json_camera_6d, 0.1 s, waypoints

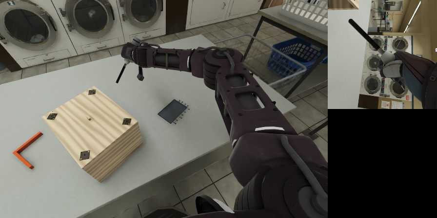R -140 -236 706, 9 -20 98, -94 -35 2, 0, tips 30 55 85, 16 29 60, 5 28 61, -7 25 58, -18 24 56. Base. Head -26 51. Camera 696, 0 -62 -78
{"arm": {"position": [-0.140, -0.236, 0.706], "rotation": [-0.338, 0.916, 0.217, -0.937, -0.350, 0.015], "gripper": 0.000, "thumb": [0.030, 0.055, 0.085], "index": [0.016, 0.029, 0.060], "middle": [0.005, 0.028, 0.061], "ring": [-0.007, 0.025, 0.058], "little": [-0.018, 0.024, 0.056]}, "base": [0.000, 0.000, 0.000], "head": [-0.450, 0.897]}

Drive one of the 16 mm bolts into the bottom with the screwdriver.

{"arm": {"position": [-0.070, -0.182, 0.727], "rotation": [-0.645, 0.763, -0.035, -0.745, -0.619, 0.248], "gripper": 0.000, "thumb": [0.028, 0.062, 0.081], "index": [0.018, 0.038, 0.044], "middle": [0.004, 0.036, 0.046], "ring": [-0.008, 0.034, 0.041], "little": [-0.019, 0.032, 0.037]}, "base": [0.000, 0.000, -0.001], "head": [-0.448, 0.897]}
